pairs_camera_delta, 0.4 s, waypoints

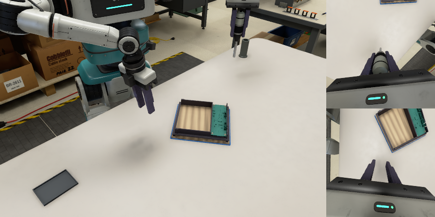R -59 -7 963, 15 72 68, 69 41 -59, 40. L 327 -329 1222, 1 80 59, -100 -3 7, 37. Base. Camera 718, -1 -79 -61

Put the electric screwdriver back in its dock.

R: position x=-71 y=+11 z=-23 rotation rx=-5.2 ry=-4.1 rz=+5.2 | L: position x=+38 y=-58 z=+56 rotation rx=+0.2 ry=-8.4 rz=-6.7 grip=-16
